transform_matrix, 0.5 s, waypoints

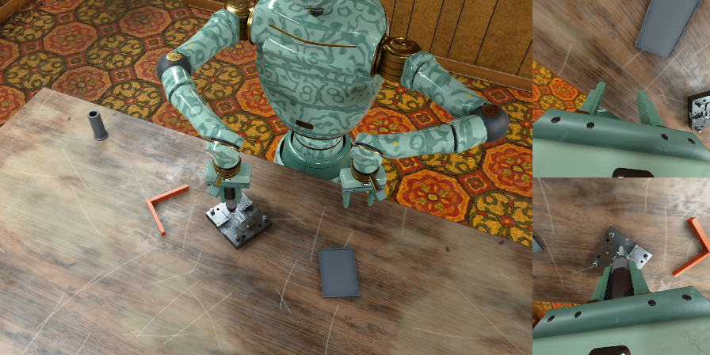R 575 -48 156, 0 0 -100, 33 -94 0, 29. L 427 260 122, 0 -1 -100, 51 -86 1, 56. Base. Camera 1304 407 1279, -57 -27 -77, -41 91 -2
right matrix: 0.942 0.335 0.002 0.575 0.335 -0.942 -0.003 -0.048 0.001 0.003 -1.000 0.156; gripper: 0.029
left matrix: 0.861 0.508 0.002 0.427 0.508 -0.861 -0.007 0.260 -0.002 0.007 -1.000 0.122; gripper: 0.056
base: 0.000 0.000 0.000

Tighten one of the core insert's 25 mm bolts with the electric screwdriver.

right matrix: 0.942 0.335 -0.001 0.572 0.335 -0.942 -0.003 -0.032 -0.002 0.002 -1.000 0.180; gripper: 0.019
left matrix: 0.861 0.508 0.001 0.427 0.508 -0.861 -0.007 0.260 -0.003 0.007 -1.000 0.122
